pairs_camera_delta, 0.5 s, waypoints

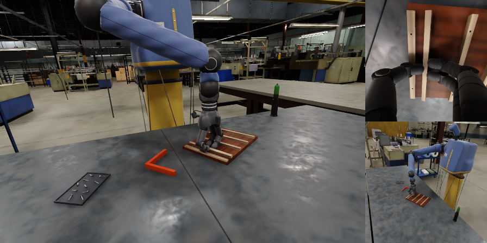R 114 118 748, 5 94 32, 67 -27 69, 5, tips 0 -16 159, 15 12 160, -15 12 159. Base. Camera 374, -6 -95 -31

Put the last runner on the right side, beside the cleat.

position x=-8 y=-29 z=-20 grip=-5 thumb thumb_x=+0 thumb_y=+3 thumb_z=-2 index index_x=+0 index_y=-2 index_z=-1 middle middle_x=+0 middle_y=-2 middle_z=+0
